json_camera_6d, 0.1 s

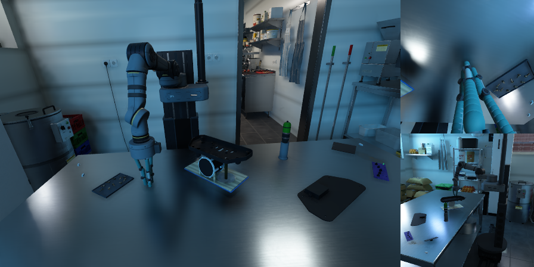R -222 210 831, 5 93 37, -49 35 -80, 15. Base. Camera 512, -5 -93 -37
{"arm": {"position": [-0.222, 0.210, 0.831], "rotation": [0.870, 0.146, -0.472, -0.492, 0.346, -0.799], "gripper": 0.015}, "base": [0.000, 0.000, 0.000]}

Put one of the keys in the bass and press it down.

{"arm": {"position": [-0.222, 0.187, 0.822], "rotation": [0.852, 0.158, -0.499, -0.522, 0.341, -0.782], "gripper": 0.008}, "base": [0.000, 0.000, 0.000]}
